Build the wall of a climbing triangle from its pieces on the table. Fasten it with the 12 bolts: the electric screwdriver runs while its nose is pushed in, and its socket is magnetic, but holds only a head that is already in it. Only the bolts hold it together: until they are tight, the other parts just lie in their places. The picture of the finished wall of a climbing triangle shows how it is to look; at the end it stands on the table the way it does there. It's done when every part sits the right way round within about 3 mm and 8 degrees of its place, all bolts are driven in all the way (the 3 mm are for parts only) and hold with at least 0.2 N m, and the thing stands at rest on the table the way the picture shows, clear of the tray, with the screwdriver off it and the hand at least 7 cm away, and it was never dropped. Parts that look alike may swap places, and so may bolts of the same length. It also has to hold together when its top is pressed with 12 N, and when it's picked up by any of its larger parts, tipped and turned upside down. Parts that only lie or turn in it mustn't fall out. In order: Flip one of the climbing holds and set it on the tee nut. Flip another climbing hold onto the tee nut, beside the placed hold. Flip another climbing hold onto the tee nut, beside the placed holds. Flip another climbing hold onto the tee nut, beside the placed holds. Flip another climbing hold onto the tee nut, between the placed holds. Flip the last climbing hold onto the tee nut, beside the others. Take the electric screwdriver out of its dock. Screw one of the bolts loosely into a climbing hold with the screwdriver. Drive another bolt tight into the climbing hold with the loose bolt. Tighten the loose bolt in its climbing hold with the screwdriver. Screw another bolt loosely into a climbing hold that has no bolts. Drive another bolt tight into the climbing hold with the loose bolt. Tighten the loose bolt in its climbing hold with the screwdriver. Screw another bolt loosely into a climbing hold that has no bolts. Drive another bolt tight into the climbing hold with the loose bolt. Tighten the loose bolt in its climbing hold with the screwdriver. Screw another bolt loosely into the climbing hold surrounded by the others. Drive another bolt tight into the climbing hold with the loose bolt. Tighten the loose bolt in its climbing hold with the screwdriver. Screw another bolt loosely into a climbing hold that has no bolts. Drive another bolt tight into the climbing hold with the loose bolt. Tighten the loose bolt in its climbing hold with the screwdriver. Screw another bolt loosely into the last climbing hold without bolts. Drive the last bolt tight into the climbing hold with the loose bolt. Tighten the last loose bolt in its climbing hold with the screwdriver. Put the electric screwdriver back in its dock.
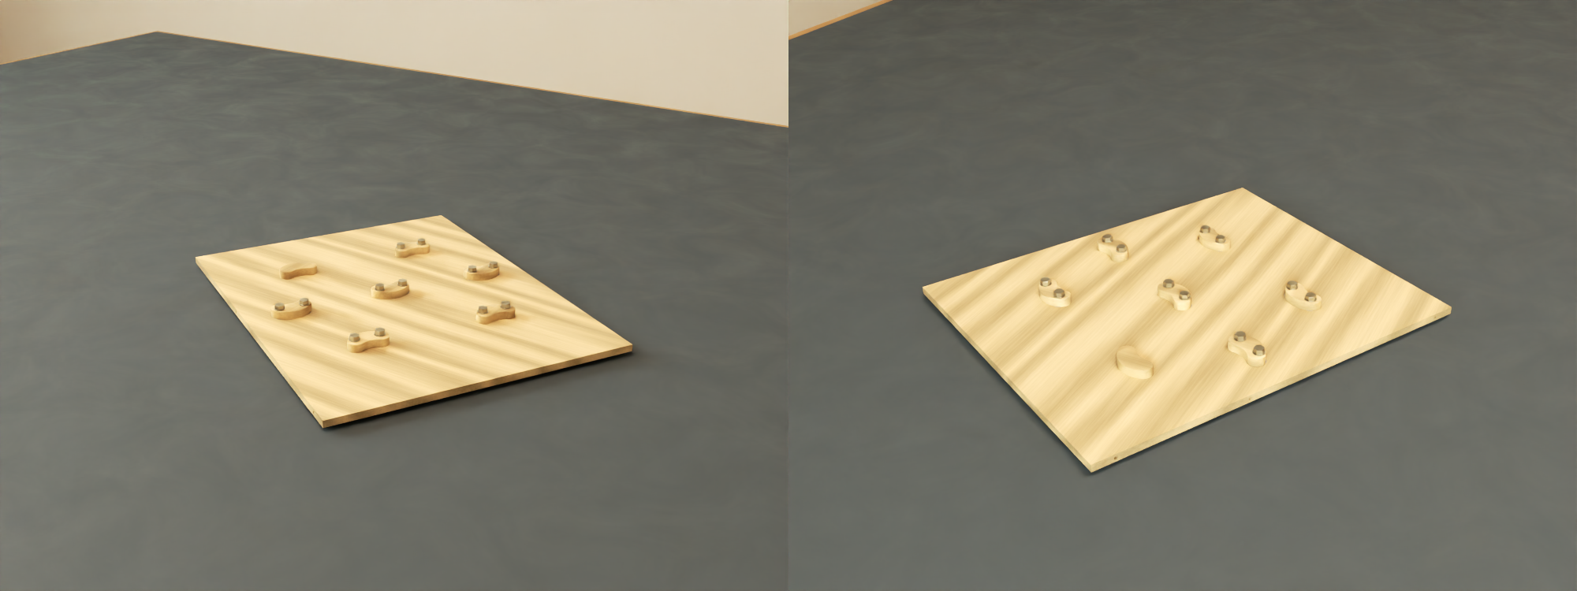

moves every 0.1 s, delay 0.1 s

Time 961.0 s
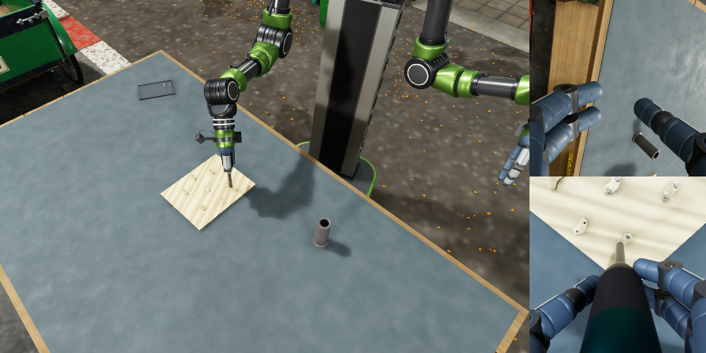C551 R470714434500600500493500600022t500480644i512521646m488518646e506666530 L652682394468584455449445434026t500522646i512479647m488479647e623668493

hold
R499506503
hold
hold
R499506503
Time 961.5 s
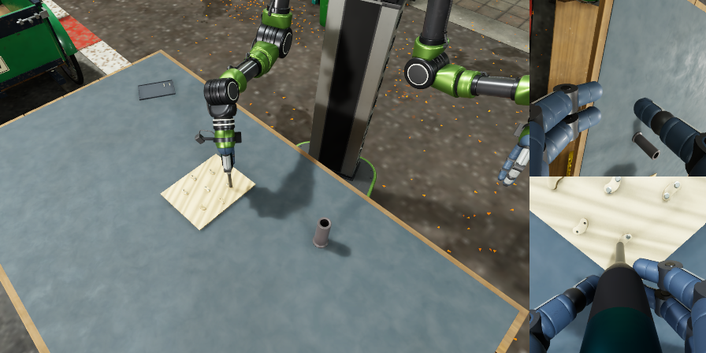C551 R470714434500600500494500600022t500480644i512521646m488518646e506666530 L652682394468584455449445434026t500522646i512479647m488479647e623668493

hold
R500506503
hold
R500506503
hold
